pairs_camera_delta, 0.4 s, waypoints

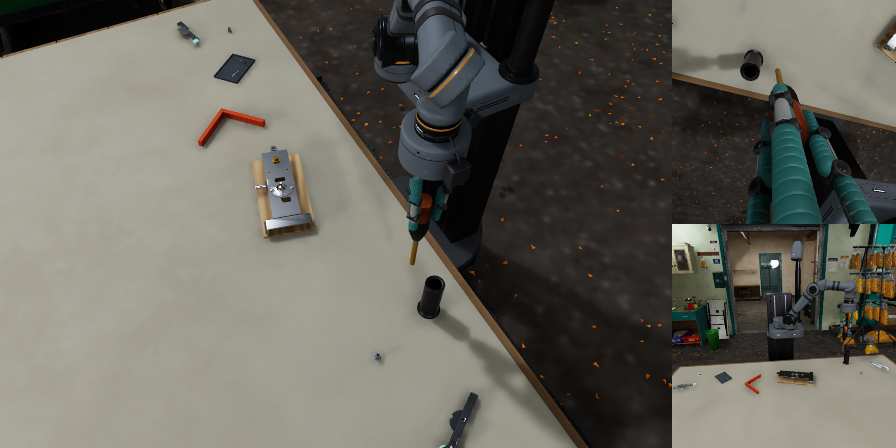R 145 -19 921, 1 59 81, -100 -4 5, 36. Base. Camera 1025, -2 -59 -81

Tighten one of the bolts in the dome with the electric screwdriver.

position x=-123 y=-69 z=+74 rotation rx=+0.3 ry=+0.2 rz=+0.0 grip=-12 | base forward=+0 left=+0 turn_left=+0.0
